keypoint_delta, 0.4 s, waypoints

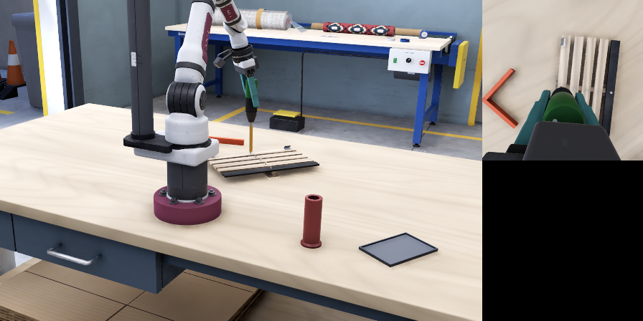R 43 408 1789, 23 97 10, 39 0 -92, 37. Camera 600, 1 32 95, 100 -2 0

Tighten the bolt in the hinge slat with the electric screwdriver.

R500503500514500465485501534
